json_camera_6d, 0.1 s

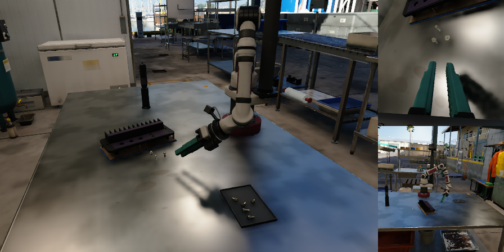R -25 89 883, -74 48 47, 63 27 72, 17. Camera 480, -2 -92 -40
{"arm": {"position": [-0.025, 0.089, 0.883], "rotation": [-0.220, -0.833, 0.508, 0.632, 0.275, 0.725], "gripper": 0.017}}

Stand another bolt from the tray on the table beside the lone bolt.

{"arm": {"position": [-0.018, 0.093, 0.873], "rotation": [-0.100, -0.785, 0.611, 0.663, 0.405, 0.629], "gripper": 0.017}}
